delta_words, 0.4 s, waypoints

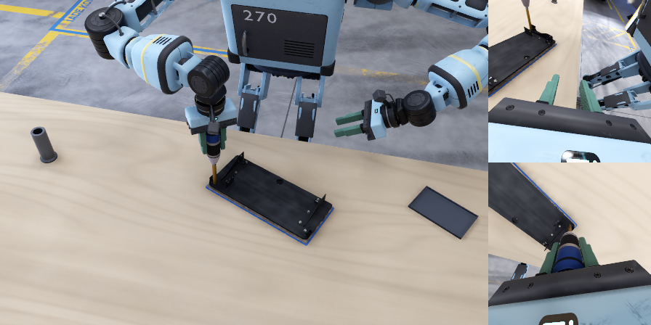R -73 801 820, 0 100 -1, -94 0 -35, 36. L 266 843 940, -86 48 20, 22 0 97, 40. Base. Camera 959, 0 72 69, 100 -1 0

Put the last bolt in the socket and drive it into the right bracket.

R down 5 tipaway 0 close 36 L right 0
